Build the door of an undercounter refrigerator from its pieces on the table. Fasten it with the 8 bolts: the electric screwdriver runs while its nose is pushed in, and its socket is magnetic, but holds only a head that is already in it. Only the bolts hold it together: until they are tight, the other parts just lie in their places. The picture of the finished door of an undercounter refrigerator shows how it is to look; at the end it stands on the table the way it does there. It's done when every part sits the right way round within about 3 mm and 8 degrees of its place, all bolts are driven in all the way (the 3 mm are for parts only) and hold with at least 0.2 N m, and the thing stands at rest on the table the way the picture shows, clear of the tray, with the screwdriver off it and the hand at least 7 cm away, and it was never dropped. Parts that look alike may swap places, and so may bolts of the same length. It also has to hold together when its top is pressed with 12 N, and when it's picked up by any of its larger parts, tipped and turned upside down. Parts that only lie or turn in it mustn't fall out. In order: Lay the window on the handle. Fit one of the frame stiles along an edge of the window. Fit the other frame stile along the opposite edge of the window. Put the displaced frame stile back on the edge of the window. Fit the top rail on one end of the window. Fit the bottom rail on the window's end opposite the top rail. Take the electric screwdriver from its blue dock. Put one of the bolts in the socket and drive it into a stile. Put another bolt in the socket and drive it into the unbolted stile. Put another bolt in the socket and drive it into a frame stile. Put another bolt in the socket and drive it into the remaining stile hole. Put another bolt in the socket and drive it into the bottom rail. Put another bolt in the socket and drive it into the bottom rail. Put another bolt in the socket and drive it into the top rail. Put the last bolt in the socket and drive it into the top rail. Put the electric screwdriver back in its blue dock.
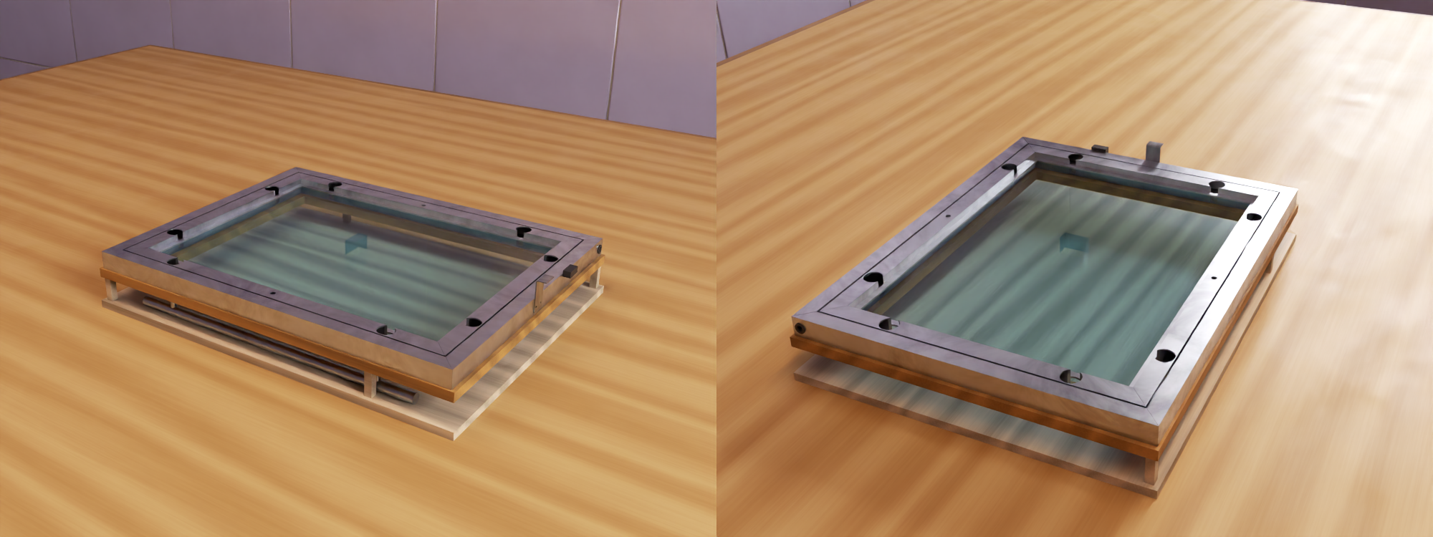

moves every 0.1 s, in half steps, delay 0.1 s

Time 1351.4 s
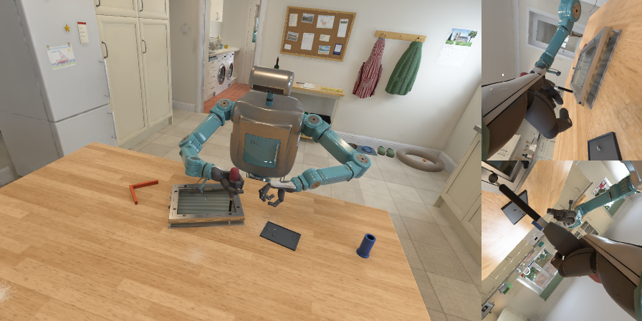C529 R512635433548501412588498548000t535563603i519535571m505534570e452642531 L543664449457579457589544491003t517466606i518440608m506456574e650631495

Ri502511486 L514510484523474487500
L515510482524474489500
L515510482524472489500
L515510484524472489500
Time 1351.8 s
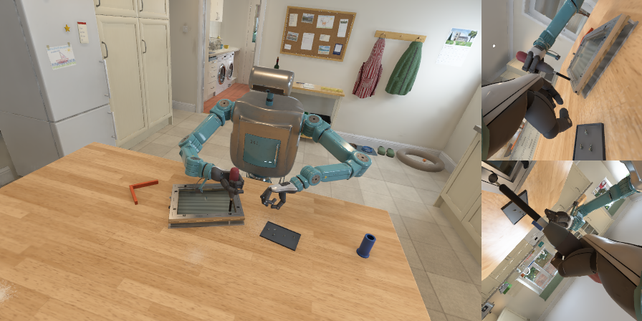C529 R512635433548501412588498548000t535563603i519535571m505534570e452642530 L546667446470588464592537512003t517466606i518440608m506456574e648630493

L514512484524474489500
L513512483523474487500
L513512483523474487500
L513512483523474487500
